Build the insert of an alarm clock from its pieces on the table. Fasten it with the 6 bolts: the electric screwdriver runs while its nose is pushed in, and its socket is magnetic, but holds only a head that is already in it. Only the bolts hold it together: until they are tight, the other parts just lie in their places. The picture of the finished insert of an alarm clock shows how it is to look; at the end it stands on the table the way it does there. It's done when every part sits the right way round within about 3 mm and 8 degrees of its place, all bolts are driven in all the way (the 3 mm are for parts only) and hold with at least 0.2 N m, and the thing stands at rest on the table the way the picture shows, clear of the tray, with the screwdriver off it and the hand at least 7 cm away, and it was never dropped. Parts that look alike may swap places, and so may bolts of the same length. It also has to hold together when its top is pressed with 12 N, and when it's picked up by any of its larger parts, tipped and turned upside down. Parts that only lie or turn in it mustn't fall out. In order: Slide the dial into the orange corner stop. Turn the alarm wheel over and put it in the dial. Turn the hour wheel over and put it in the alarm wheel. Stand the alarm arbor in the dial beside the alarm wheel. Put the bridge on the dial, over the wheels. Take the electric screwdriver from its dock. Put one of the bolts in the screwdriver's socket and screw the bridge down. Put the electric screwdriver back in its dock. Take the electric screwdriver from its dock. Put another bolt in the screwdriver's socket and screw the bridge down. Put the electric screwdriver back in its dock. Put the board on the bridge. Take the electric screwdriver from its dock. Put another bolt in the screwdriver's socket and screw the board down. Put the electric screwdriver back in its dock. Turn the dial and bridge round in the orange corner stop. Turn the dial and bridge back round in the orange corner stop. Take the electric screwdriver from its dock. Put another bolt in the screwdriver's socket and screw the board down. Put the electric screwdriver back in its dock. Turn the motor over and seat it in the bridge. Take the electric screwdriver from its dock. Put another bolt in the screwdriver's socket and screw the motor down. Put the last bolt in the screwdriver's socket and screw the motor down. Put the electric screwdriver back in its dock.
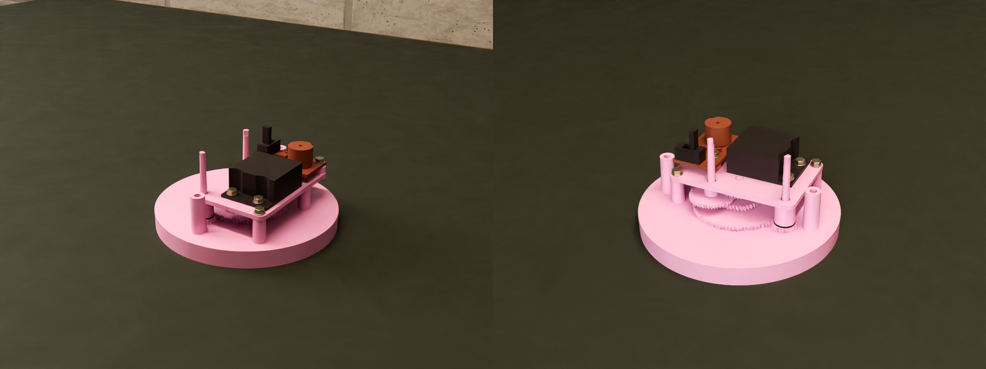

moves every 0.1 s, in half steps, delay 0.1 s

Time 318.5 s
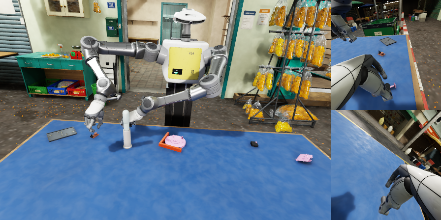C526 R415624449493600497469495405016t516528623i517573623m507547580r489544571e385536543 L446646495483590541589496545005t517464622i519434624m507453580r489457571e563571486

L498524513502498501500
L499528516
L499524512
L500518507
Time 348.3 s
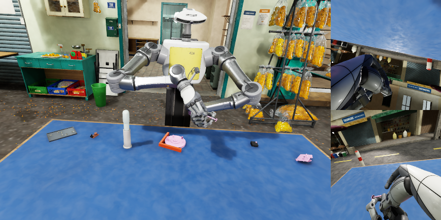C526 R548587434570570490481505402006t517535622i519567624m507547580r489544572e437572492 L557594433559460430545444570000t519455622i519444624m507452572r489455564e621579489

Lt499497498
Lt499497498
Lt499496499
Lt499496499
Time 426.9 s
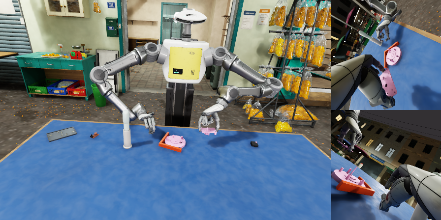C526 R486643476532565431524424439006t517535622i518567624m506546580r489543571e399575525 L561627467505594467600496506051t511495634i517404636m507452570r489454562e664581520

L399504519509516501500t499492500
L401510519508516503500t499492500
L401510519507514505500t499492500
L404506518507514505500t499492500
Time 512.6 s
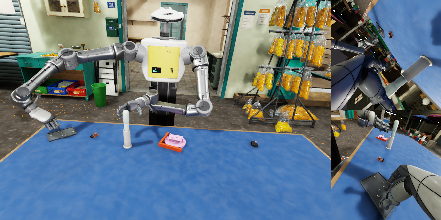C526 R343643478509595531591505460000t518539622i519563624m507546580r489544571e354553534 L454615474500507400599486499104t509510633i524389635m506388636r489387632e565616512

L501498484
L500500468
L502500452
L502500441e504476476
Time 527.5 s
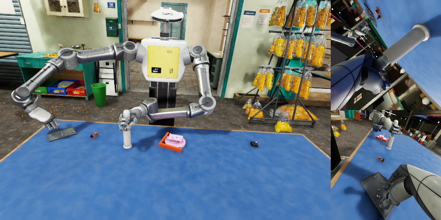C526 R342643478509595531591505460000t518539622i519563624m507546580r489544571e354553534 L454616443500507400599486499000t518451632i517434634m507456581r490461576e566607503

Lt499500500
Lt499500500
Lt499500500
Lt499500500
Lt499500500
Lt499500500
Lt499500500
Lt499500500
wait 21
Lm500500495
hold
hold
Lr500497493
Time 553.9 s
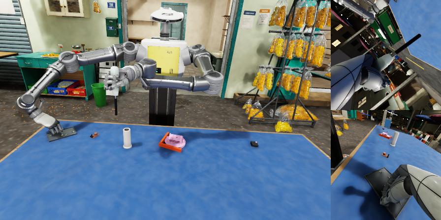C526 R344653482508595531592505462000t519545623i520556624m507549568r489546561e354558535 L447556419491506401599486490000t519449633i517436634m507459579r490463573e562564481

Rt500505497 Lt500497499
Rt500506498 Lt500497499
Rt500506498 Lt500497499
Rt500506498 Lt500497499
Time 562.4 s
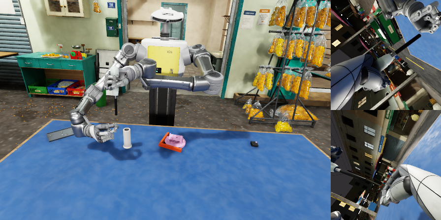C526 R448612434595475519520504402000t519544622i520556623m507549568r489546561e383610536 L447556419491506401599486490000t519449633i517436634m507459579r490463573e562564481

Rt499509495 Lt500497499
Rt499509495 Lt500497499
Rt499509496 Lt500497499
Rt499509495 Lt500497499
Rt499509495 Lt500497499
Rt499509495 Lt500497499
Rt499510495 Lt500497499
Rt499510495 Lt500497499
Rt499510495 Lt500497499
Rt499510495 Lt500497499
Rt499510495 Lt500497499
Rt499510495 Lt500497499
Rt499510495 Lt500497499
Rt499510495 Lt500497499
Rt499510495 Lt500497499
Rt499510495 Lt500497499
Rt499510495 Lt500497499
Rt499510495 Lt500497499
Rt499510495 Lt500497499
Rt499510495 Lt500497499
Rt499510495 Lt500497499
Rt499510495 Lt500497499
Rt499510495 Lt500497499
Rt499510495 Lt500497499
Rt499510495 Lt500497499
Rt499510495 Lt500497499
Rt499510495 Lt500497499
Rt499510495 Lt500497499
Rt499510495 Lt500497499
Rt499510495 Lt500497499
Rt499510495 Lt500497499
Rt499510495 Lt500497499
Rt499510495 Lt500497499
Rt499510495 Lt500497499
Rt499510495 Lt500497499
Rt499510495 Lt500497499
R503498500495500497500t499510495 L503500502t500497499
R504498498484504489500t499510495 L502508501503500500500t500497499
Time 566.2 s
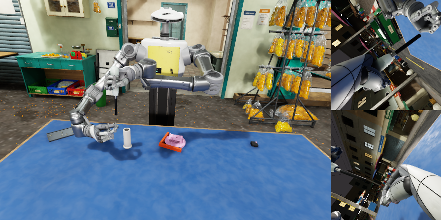C526 R448612434595475519520504402000t519544622i520555623m507549568r489546561e383610536 L447556419491506401599486490000t519449633i517436634m507459579r490463573e562564481

R504498498479506485500t499510495 L502520501506500499500t500497499
R504500501485504490500t499510495e546526490 L499530502506498499500t500497499
R503498502492502494500t499510495 L499536502506498499500t500497499
Rt499510495 L499536502506498499500t500497499
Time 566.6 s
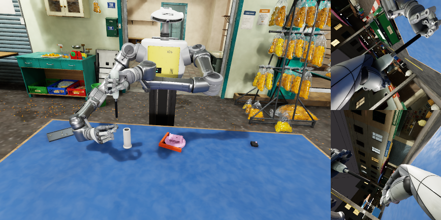C526 R448612433594470519517492402000t519544622i520555623m507549568r489546561e391616535 L447561418492508401599486491000t519449633i517436634m507459579r490463573e562566481

Rt499510495 L500532500t500497499
Rt499510495 L502522501503500500500t500497499
Rt499510495 L502512504t500497499
Rt499510495 L502506504t500497499
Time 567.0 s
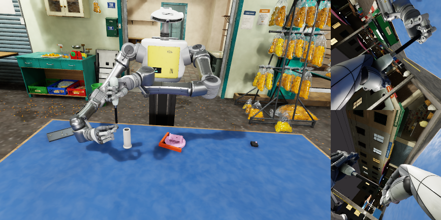C526 R448612433593469519517490402000t519544622i520555623m507549568r489546561e392616535 L447568418492510401599486491000t519449633i517436634m507459579r490463573e561570483

Rt499510495 L503502502t500497499
Rt499510495 L503498502t500497499
Rt499510495 Lt500497499
Rt499510495 Lt500497499
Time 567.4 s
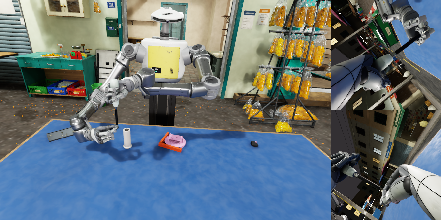C526 R448612433593469519517490402000t519544622i520555623m507549568r489546561e392616535 L447569418492511401599486491000t519449633i517436634m507459579r490463573e561571483

Rt499510495 Lt500497499
Rt499510495 Lt500497499
Rt499510495 Lt500497499
Rt499510495 Lt500497499
Rt499510495 Lt500497499
Rt499510495 Lt500497499
Rt499510495 Lt500497499
Rt499510495 Lt500497499
Rt499510495 Lt500497499
Rt499510495 Lt500497499
Rt499510495 Lt500497499
Rt499510495 Lt500497499
Rt499510495 Lt500497499
Rt499510495 Lt500497499
Rt499510495 Lt500497499
Rt499510495 Lt500497499
Rt499510495 Lt500497499
Rt499510495 Lt500497499
Rt498510495 Lt500497499
Rt498510495 Lt500497499
Rt498510495 Lt500497499
Rt498510495 Lt500497499
Rt498510495 Lt500497499
Rt498510495 Lt500497499
Rt498510495 Lt500497499
Rt498510495 Lt500497499
Rt498510495 Lt500497499
Rt498510495 Lt500497499
Rt498510495i501495498 Lt500497499
Rt498510495 Lt500497499
R502496501502498501500t498510495 Lt500497499
R500492500503494502500t498510495 Lt500497499
R498490499506490502500t498510495 Lt500497499
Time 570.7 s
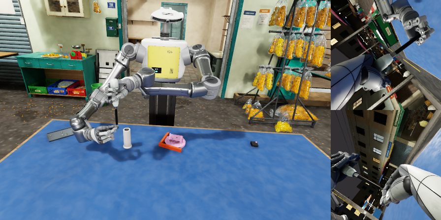C526 R448612433593469519517491402000t519544622i520555623m507549568r489546561e392616535 L447569418492511401599486491000t519449633i517436634m507459579r490463573e561571483

R498490499506490502500t498510495 Lt500497499
R500490500503492502500t498510495 Lt500497499
Rt498510495 Lt500497499
R503496502t498510495 Lt500497499
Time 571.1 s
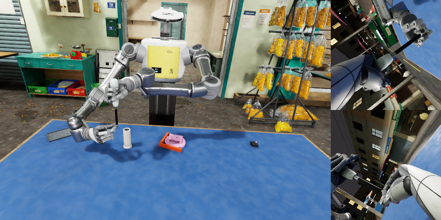C526 R447610433592470524524494403000t519544622i520555623m507549568r489546561e391613532 L447569418492511401599486491000t519449633i517436634m507459579r490463573e561571483

R503496502500500500500t498510495 Lt500497499
R503494502500498500500t498510495 Lt500497499
R503496502500494500500t498510495 Lt500497499
R502496501500496500500t499510495 Lt500497499
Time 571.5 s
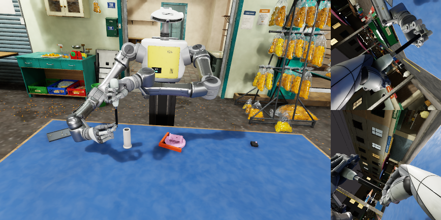C526 R447610433592470526526495403000t519544622i520555623m507549568r489546561e391613531 L447569418492511401599486491000t519449633i517436634m507459579r490463573e561571483

R502496501500506500500t499510495 Lt500497499
R503496502500510500500t499510495 Lt500497499
R503496502500500500500t498510495i501494497 Lt500497499
R503498502500492500500t498509496 Lt500497499
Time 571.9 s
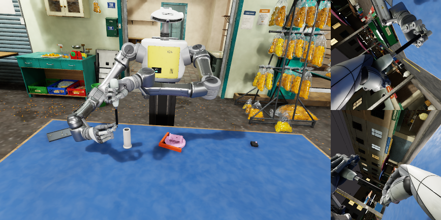C526 R447610432592469524523495403000t519545622i520556624m507549568r489546561e390613532 L447569418492510401599485491000t519449633i517436634m507459579r490463573e561571483

R503498502499502502500t498509496 Lt500497499
R502496504499510502500t498509496 Lt500497499
R499494504500502500500t498509496 Lt500497499
R499496504500496500500t498509496 Lt500497499
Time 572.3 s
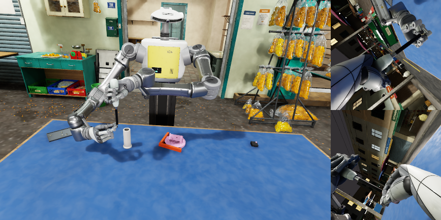C526 R447610432593470523522495403000t519545622i520556624m507549568r489546561e390614532 L447569418492511401598485491000t519449633i517436634m507459579r490463573e561571483

Rt498509496 Lt500497499
R503498502t498510495i501493496 Lt500497499
Rt498510495 Lt500497499
Rt498510495 Lt500497499
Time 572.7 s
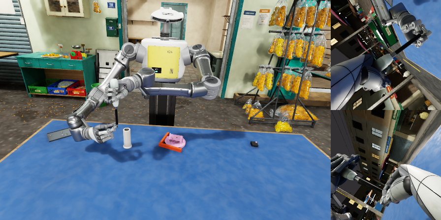C526 R447609432592470524524495403000t519545622i520556624m507549568r489546561e390613532 L447569418492511401599486491000t519449633i517436634m507459579r490463573e561571483

Rt498510495 Lt500497499
Rt498510496 Lt500497499
Rt498510496 Lt500497499
Rt498510495 Lt500497499
Rt498510495 Lt500497499
Rt498510495 Lt500497499
Rt498510495 Lt500497499
Rt498510495 Lt500497499
Rt498510495 Lt500497499
Rt498510495 Lt500497499
Rt498510495 Lt500497499
Rt498510496 Lt500497499
Rt498510496 Lt500497499
Rt498510496 Lt500497499
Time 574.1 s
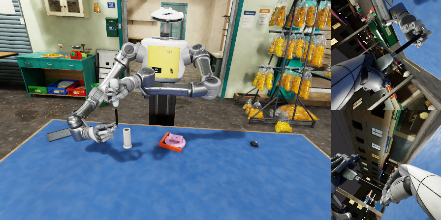C526 R447609433592470524524495403000t519545622i520556624m507549568r489546561e390613532 L447569418492510401599485491000t519449633i517436634m507459579r490463573e561571483

Rt498509495 Lt500497499
Rt498509495i502492496 Lt500497499
Rt498509496 Lt500497499
Rt498510496 Lt500497499
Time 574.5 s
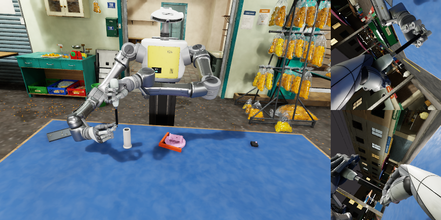C526 R447609433592470524524495403000t519545622i520556624m507549568r489546561e390613532 L447569418492510401599485491000t519449633i517436634m507459579r490463573e561571483

Rt498509496 Lt500497499
Rt497509496 Lt500497499
Rt497509496 Lt500497499
Rt498509496 Lt500497499
Rt498509496 Lt500497499
Rt498509496 Lt500497499
Rt498509496 Lt500497499
Rt498509496 Lt500497499
Rt498509496 Lt500497499
Rt498509496 Lt500497499
Rt498507497i500494497 Lt500497499
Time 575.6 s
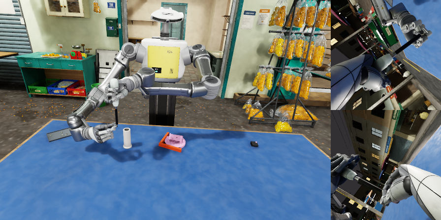C526 R447609433592470524524495403000t519545622i521556624m507549568r489546561e390613532 L447569418492511401599486491000t519449633i517436634m507459579r490463573e561571483

R502498501t498506497i500495497 Lt500497499
Rt498505498i500496498 Lt500497499
R503500502t498505498m500500501 Lt500497499
Rt498504498m499499502r500500501 Lt500497499
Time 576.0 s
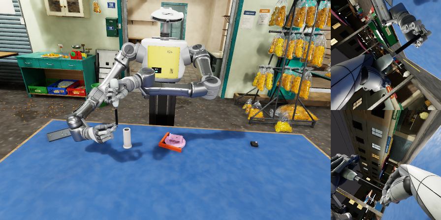C526 R447609432592470524524495403000t519545622i520556624m507549568r489546561e390613531 L447569418492510401599485491000t519449633i517436634m507459579r490463573e561571483

Rt499504498i500497498r500499502 Lt500497499
Rt499504498m500499502 Lt500497499
Rt499504498m500500502r500499502 Lt500497499
Rt499504499m500500502 Lt500497499
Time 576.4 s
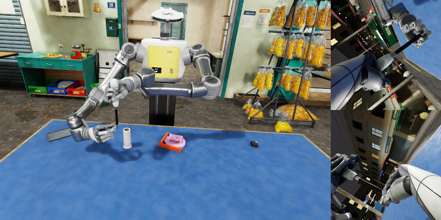C526 R447610432592470524524495403000t519545622i520556624m507547570r489545562e391613531 L447569418492510401599485491000t519449633i517436634m507459579r490463573e561571483

Rt499503499m500500502r500500502 Lt500497499
Rt499503499m500500502 Lt500497499
Rt499503498 Lt500497499
Rt499503498 Lt500497499
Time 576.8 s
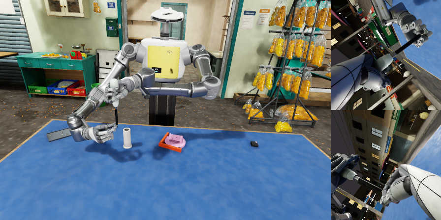C526 R447610432592470524524495403000t519545623i520556623m507547572r489545564e391613531 L447569418492510401598485491000t519449633i517436634m507459579r490463573e561571483

Rt499503498m500500501 Lt500497499
Rt499504498i500498499 Lt500497499
Rt499504499 Lt500497499
Rt499504499 Lt500497499
Rt499504499 Lt500497499
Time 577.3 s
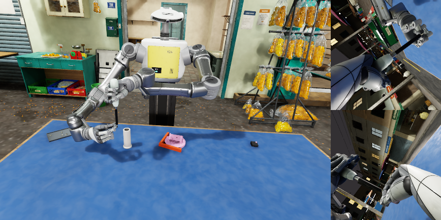C526 R447610432592470524524495403000t519545622i520556623m507547573r489545565e391613531 L447569418492510401599485491000t519449633i517436634m507459579r490463573e561571483

Rt499503498r500499501 Lt500497499
Rt499503498 Lt500497499
Rt499503498 Lt500497499
Rt499503498 Lt500497499
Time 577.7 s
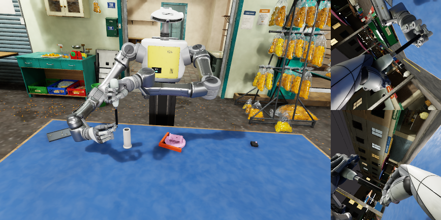C526 R447610432592470524524495403000t519544622i520556623m507547573r489544565e391613531 L447569418492510401598485491000t519449633i517436634m507459579r490463573e561571483

Rt499504499 Lt500497499
Rt499504499 Lt500497499
Rt499504499 Lt500497499
Rt499503498 Lt500497499
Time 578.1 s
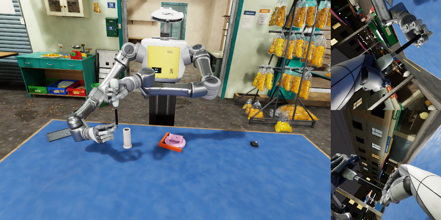C526 R447610432592470524524495403000t519545623i520556623m507547573r489544566e391613531 L447569418492510401599485491000t519449633i517436634m507459579r490463573e561571483

Rt499503498 Lt500497499
Rt499503498 Lt500497499
Rt499504499 Lt500497499
Rt499504499 Lt500497499
Rt499504499 Lt500497499
Rt499503498 Lt500497499
Rt499503498 Lt500497499
Rt499503498 Lt500497499
Rt499503498 Lt500497499
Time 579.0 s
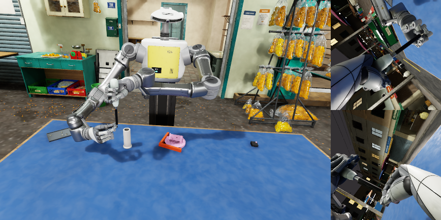C526 R447610432592470524524495403000t519544622i520556623m507547573r489544566e391613531 L447569418492510401598485491000t519449633i517436634m507459579r490463573e561571483

Rt499504499 Lt500497499
Rt499504499 Lt500497499
Rt499504499 Lt500497499
Rt499503498 Lt500497499
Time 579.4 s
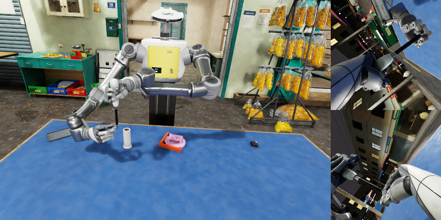C526 R447610432592470524524495403000t519545623i520556623m507547573r489544566e391613531 L447569418492510401599485491000t519449633i517436634m507459579r490463573e561571483

Rt499503498 Lt500497499
Rt499503498 Lt500497499
Rt499504499 Lt500497499
Rt499504499 Lt500497499
Rt499504499 Lt500497499
Rt499503498 Lt500497499
Rt499503498 Lt500497499
Rt499503498 Lt500497499
Rt499504498 Lt500497499
Rt499504499 Lt500497499
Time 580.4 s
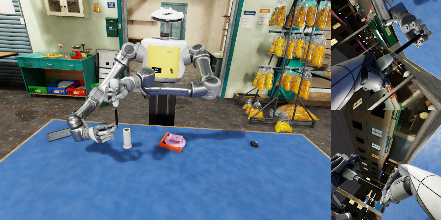C526 R447610432592470524524495403000t519544622i520556623m507547573r489544566e391613531 L447569418492510401599485491000t519449633i517436634m507459579r490463573e561571483

Rt499504499 Lt500497499
Rt499504499 Lt500497499
Rt499503498 Lt500497499
Rt499503498 Lt500497499
R500498503t499502499i500499499 Lt500497499
Rt500501500i500500501 Lt500497499
R503498502t500499500i500501500 Lt500497499
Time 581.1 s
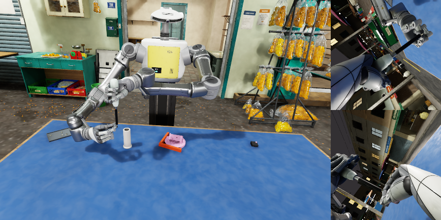C526 R447610432592470524524495403000t519544622i520556623m507547573r489544566e391613531 L447569418492510401598485491000t519449633i517436634m507459579r490463573e561571483

R503498502i500501500 Lt500497499
Rt500498500i500502500 Lt500497499
Lt500497499
Rt499495500i499505500 Lt500497499
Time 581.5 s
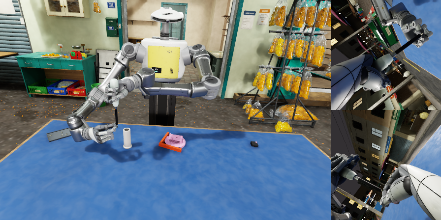C526 R447610432592470524524495403000t518543623i520557623m507547573r489544566e391613531 L447569418492510401599485491000t519449633i517436634m507459579r490463573e561571483

Rt499492500i499508500m500500502r500499503 Lt500497499
Rt498490500i498511500m500501504r500499504 Lt500497499
Rt499492500i499509500r500499504 Lt500497499
Rm500500502r500500503 Lt500497499
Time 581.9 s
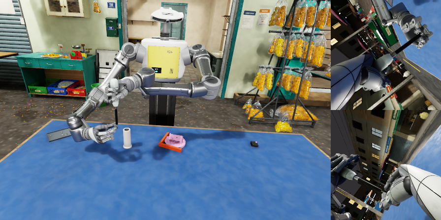C526 R447610432592470524524495403005t517536623i519566624m507547575r489543568e391613531 L447569418492511401599486491000t519449633i517436634m507459579r490463573e561571483

Rm500500502 Lt500497499
Rm500499503 Lt500497499
Lt500497499
Lt500497499
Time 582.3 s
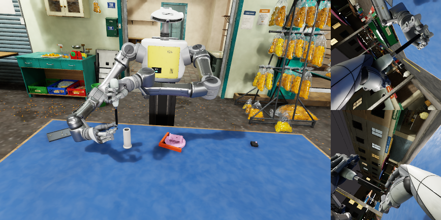C526 R447610432592470524524495403012t516531623i518571624m507548578r489543571e391613531 L447569418492511401599486491000t519449633i517436634m507459579r490463573e561571483

Lt500497499
R499496502 Lt500497499
R493496500 Lt500497499
R484498499 Lt500497499
R477502498499498502500 Lt500497499
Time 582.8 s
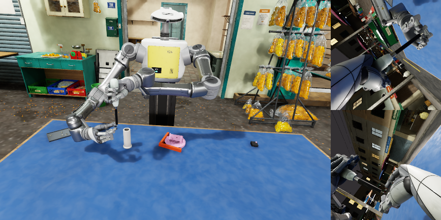C526 R446610432592470525524495403012t516531623i518571624m507547580r489543571e391613531 L447569418492511401599486491000t519449633i517436634m507459579r490463573e561571483

R481502499495498507500t499496500i499503500 L510500507t500497499
R493500503494496513500t499493500i499506500 L522504513t500497499e519498501
R512494511489492519500t499490500i499509500 L543510523t500497499
R531488519484490526500t498489501i499510501 L566518534t500497499
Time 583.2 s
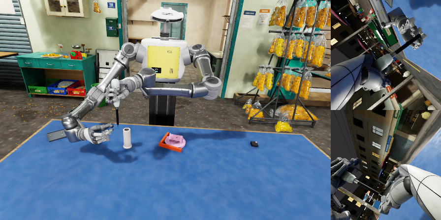C526 R442611432593475527526493404016t516528623i517574624m507547580r489543571e389610529 L449570419492511401599486491000t519449633i517436634m507459579r490463573e563572483

R543484523481490531500t498489505i499511505 L582528543t500497499
R546484525480490532500t497488508i499511508 L590532546t500497499
R546490525481488531500i500508507 L592532547t500497499
R544496524481488531500t499496503e483476486 L587530546t500497499
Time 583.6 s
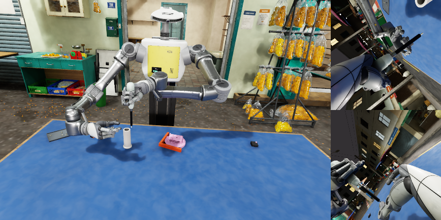C526 R450610436593499536535488407037t513514627i516588629m507547580r489543571e386607529 L465576427492511401599486490000t519449633i517436634m507459579r490463573e579577488

R544502524480488532500t500499500 L586528545503500500500t500497499
R545506527480488532500t500501500 L587528546t500497499
R547508528481488531500t500500501 L589526547t500497499
R545508527481490531500 L590526546t500497499e585510560
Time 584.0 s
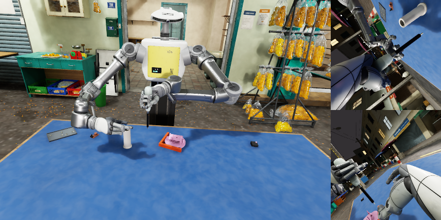C526 R459611441587525542547484413043t512510631i516592632m507547580r489543571e382602527 L483583437491511401598486490000t519449633i517436634m507459579r490463573e598583498

R546508525481490531500t500499500 L589528547t500497499
R544508524480488532500 L589532547t500497499
R547508523480488532500 L589532547t500497499r499497493
R549508524481490531500 L589530550502500501500t500497499
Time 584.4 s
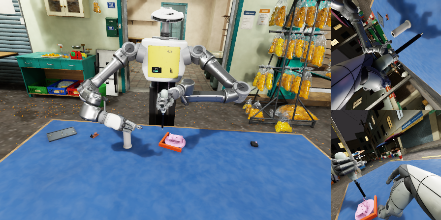C526 R468615446574551544558484420043t512510631i516592632m507547580r489543571e380598525 L502589447491511401598486490000t519449633i517436634m507459579r490463573e616586513

R548508526481490531500 L588528552t500497499
R548508526481488531500 L587528551t500497499
R549508524481488531500 L573530542t500497499r500496493
R549508524481490531500 L557536530t500497499
